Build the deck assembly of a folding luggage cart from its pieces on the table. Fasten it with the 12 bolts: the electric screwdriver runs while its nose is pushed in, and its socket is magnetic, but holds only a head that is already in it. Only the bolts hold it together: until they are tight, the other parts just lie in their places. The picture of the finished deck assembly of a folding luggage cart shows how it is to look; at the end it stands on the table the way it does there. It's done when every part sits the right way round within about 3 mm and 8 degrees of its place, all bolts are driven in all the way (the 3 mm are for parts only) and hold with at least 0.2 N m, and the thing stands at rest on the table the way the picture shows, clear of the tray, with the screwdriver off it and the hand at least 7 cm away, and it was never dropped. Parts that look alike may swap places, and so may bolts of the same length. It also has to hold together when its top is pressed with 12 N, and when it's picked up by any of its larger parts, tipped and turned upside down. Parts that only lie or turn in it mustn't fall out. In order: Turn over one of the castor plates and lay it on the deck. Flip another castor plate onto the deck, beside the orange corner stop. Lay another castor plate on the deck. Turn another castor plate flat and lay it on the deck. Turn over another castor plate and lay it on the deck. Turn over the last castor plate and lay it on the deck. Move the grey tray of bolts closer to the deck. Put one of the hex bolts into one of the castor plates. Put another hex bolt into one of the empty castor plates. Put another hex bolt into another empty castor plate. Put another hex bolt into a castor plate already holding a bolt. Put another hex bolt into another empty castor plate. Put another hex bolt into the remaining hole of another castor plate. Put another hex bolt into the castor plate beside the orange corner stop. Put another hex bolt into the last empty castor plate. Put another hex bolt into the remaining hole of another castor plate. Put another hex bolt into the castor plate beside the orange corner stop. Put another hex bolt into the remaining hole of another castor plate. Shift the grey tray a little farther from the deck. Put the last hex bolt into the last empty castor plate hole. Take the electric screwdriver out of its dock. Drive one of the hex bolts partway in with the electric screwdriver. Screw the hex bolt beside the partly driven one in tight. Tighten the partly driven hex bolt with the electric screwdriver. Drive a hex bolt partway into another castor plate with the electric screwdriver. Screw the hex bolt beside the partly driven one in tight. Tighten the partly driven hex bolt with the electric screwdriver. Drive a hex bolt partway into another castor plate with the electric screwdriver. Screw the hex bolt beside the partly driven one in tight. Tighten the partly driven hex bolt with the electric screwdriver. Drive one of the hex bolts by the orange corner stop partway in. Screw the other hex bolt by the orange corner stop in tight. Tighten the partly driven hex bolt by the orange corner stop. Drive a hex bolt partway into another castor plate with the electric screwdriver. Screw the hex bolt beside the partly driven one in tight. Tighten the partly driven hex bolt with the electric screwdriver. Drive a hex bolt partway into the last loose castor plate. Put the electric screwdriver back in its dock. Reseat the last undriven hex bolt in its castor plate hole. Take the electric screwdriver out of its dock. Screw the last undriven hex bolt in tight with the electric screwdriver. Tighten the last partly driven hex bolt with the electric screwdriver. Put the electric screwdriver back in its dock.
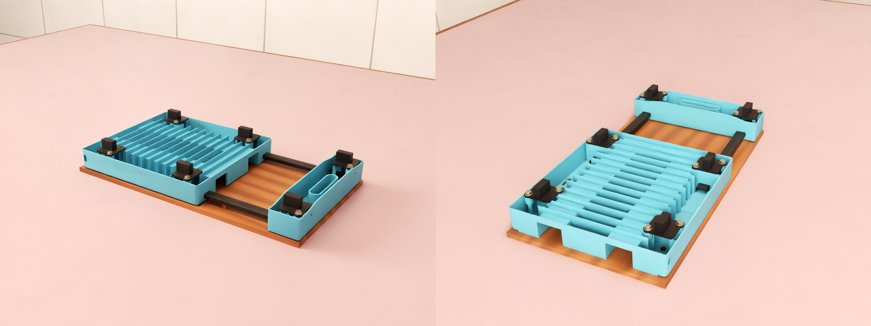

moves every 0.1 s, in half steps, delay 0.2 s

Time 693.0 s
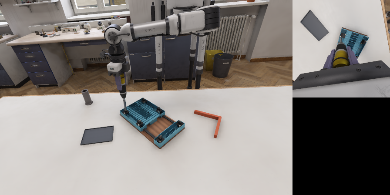C536 R463594402498600499540502592034e553532414

hold
hold
hold
hold
hold
hold
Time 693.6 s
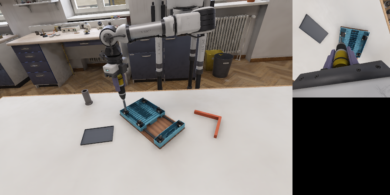C536 R462594402501600500546500589034e551532414

hold
hold
hold
hold
hold
hold
R500498500500502500500
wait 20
R494498500500500497500
R487500503500500494500
R482504503501500490500
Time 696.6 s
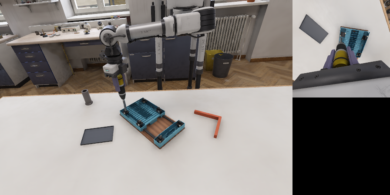C536 R462594402501600500546499589034e551532414

R478506505499498486500
R471508507497498485500
R468510507499500483500
R469512506499500483500
R478514505497500487500
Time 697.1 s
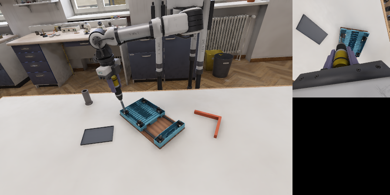C536 R455596403514599499545494589034e537532416

R487514503498500493500
R497510500500500497500
R501508498
hold
hold
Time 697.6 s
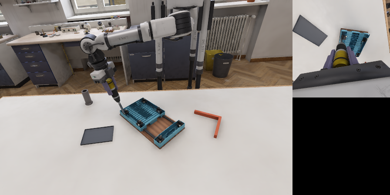C536 R452600403520598499545492589034e530534417

hold
hold
hold
hold
hold
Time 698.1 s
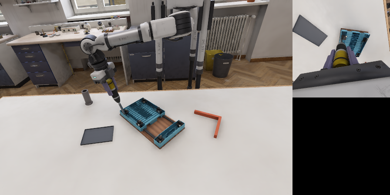C536 R452600403520598499545492589034e530534417

hold
R500500500497490500500
R502500501494472500500
R500500500489448501500
R500498500485426503500
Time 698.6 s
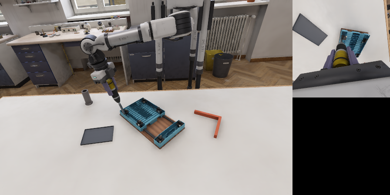C536 R453600403520598499536494593034e530534417

R500498500482412503500
R500498500480408502500
R499498502480412502500
R499498502483420501500
R500500500487440503500
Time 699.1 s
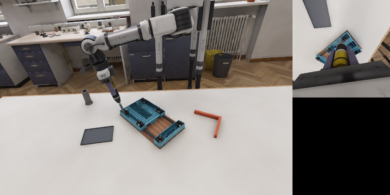C536 R453600403520598498462510592034e529531418

R500500500493470502500
hold
hold
hold
hold
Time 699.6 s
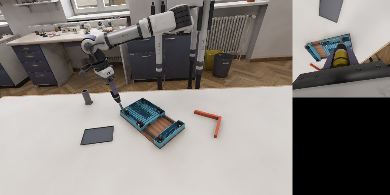C536 R453601403520598498439515578034e529529418

hold
hold
R507498498502500507500
R515498497501500514500
R523496498502500520500
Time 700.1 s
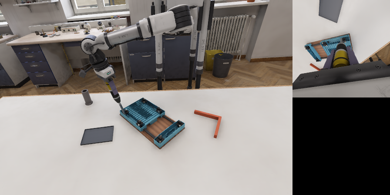C536 R453600403519598498439514578034e530529418

R524498496502500520500
R524498496503500518500
R523500498503500518500
R517502499501500514500
R508504499
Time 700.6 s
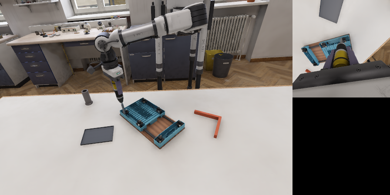C536 R459600403502600500437501578034e547529415

R500506500500518500500
R497510500500544500500
R500510500500568500500
R500510500502584501500
R500510500500594500500
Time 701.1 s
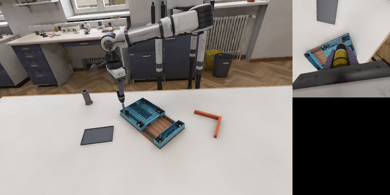C536 R460600403499600500462500592034e549531415

R498508499500596500500
R498508499500586500500
R500508500500572500500
R500508500500548500500
hold
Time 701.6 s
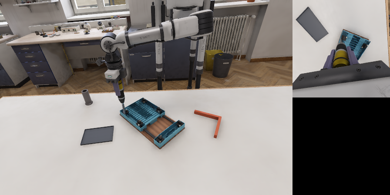C536 R460601403499600500537500593034e550535414

hold
R500508500500502500500
hold
hold
R500508500
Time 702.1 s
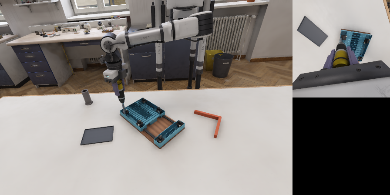C536 R460601403499600500546500589034e550535414

hold
R500508500
hold
R500510500
hold
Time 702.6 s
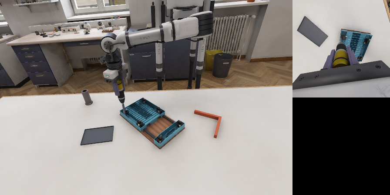C536 R460601403499600500546500589034e550536413

hold
hold
hold
hold
hold
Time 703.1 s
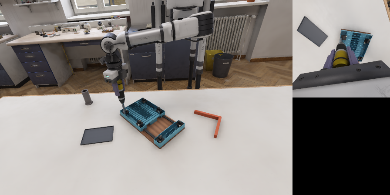C536 R460601403499600500546500589034e550536413

hold
R498508499
hold
R500510500
hold
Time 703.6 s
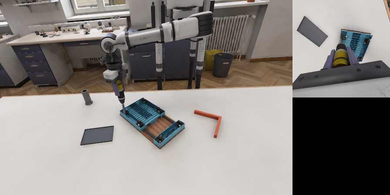C536 R460601403500600501546500589034e550536413

hold
hold
hold
hold
hold
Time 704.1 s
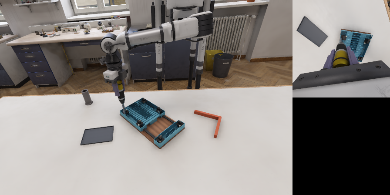C536 R460601403499600500546500589034e550536413

hold
hold
hold
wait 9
R497508500500500497500
R491504505496500492500
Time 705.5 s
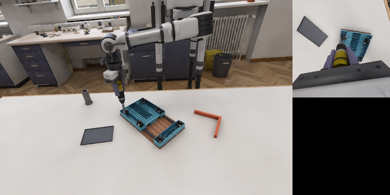C536 R460601403499600500546500589034e550536413

R481504510493500484500
R472506515488500477500
R466510519485500472500
R465512520483500470500
R466514519485500472500
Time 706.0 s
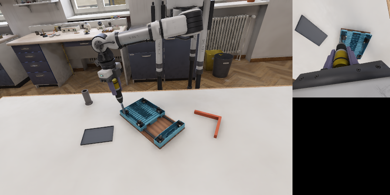C536 R455602406516598492546500589034e535532416

R469514516485500474500
R476514514488500480500
R485510508493500489500
R493502502498500496500
R497488500
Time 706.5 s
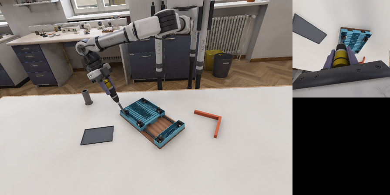C536 R448604410537591480546501589034e515533422

R503474500502500504500
R516454500505500509500
R530450499510500516500
R544462498517500530500
R554478495520500535500
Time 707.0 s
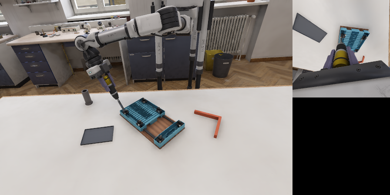C536 R450596410530594484546501589034e522528421

R555490497520500535500
R548498499518500531500
R534500500513500522500
R520500498508500512500
R507500501503500505500
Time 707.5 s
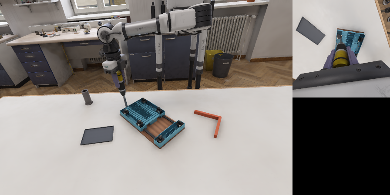C536 R463594409502600499546500589034e552530415

hold
hold
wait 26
R500500500
R496504502
R492510504
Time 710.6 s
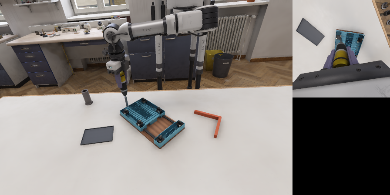C536 R464594409500600501546500589034e554531415

R489518507
R489522507
R493518505
R499512502
R500506500
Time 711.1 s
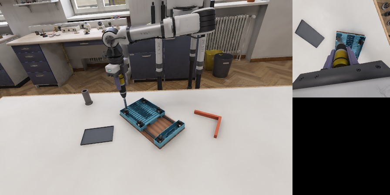C536 R461599410500600501546500589034e552533414

R500504500
R500508500
R500512500
R500512500
R500510500
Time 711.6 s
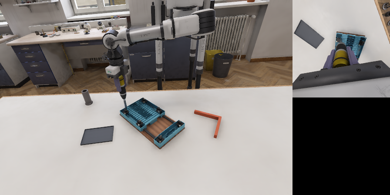C536 R461600410500600500546500589034e551534414

hold
hold
R501508498
hold
hold
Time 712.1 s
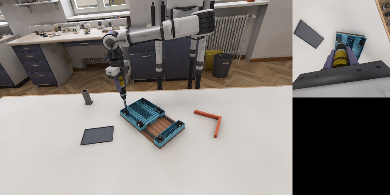C536 R461601410500600500546500589034e551534414

R500508500
hold
hold
hold
R500508500
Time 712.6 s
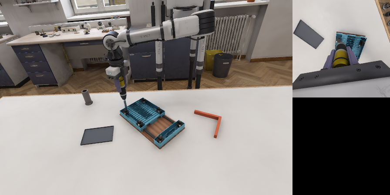C536 R461601410500600500546500589034e551534414

hold
hold
R500508500
hold
hold
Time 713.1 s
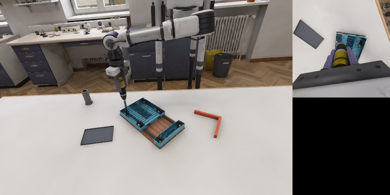C536 R461601410500600500546500589034e551534414

R501508498
hold
hold
R500508500
hold
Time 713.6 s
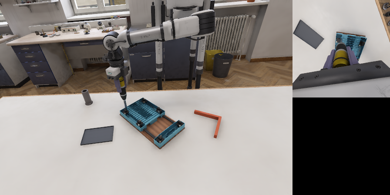C536 R461601410500600501545500589034e552535414

hold
hold
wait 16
R504508501500500503500
R510504506495500509500
R519504511492500516500
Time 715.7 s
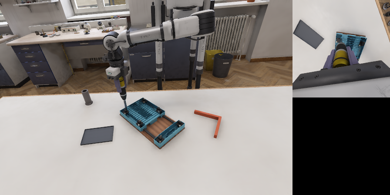C536 R462601410499600500546500589034e552535414

R528506516486500523500
R534508518484500528500
R536512520483500530500
R533514520483500527500
R530514517485500524500
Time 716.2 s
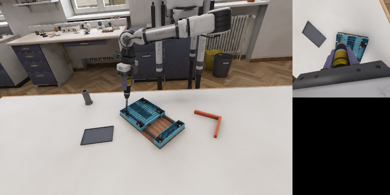C536 R469602414477596487544522587034e572535416

R523514514490500518500
R515510507495500509500
R507502504499500502500
R502490501
R503476497
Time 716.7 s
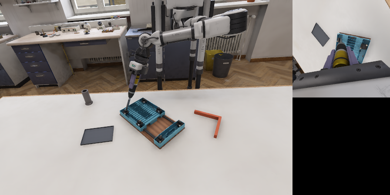C536 R474604418462590478539537584034e585537419

R506454487503500497500
R511446468505500491500
R518454442512500479500
R521470421517500470500
R523484410519500469500
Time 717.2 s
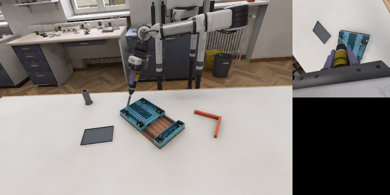C536 R476594411471594483542528586034e584531420

R525496411517500470500
R524504421515500473500
R520508439511500478500
R515508458507500485500
R508504475505500491500
